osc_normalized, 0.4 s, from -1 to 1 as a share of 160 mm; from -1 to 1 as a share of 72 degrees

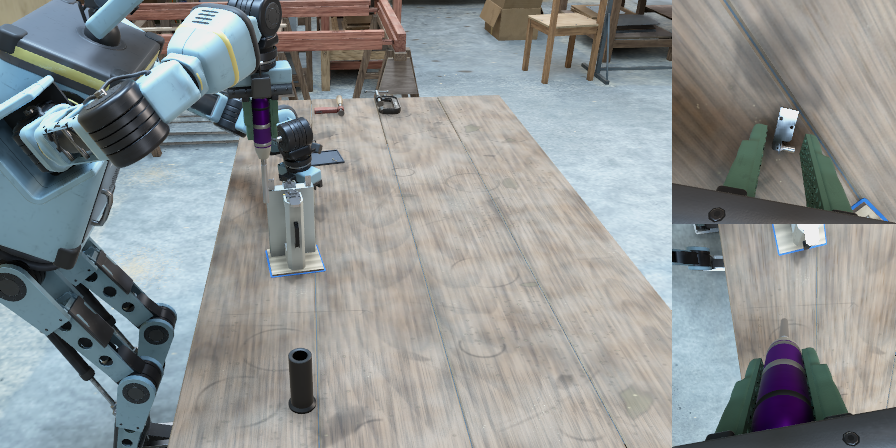R 439 -250 393, -1 2 -100, 98 18 0, 31. L 504 114 40, 8 7 -99, 68 -73 1, 30. Base. Camera 533 -1383 831, 3 87 -49, 100 -4 -1

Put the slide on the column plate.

[0.000, 0.000, 0.000, 0.000, 0.000, 0.000, 1.00, 0.009, 0.003, -0.124, 0.000, 0.000, 0.000, 0.46, 0.000, 0.000, 0.000]
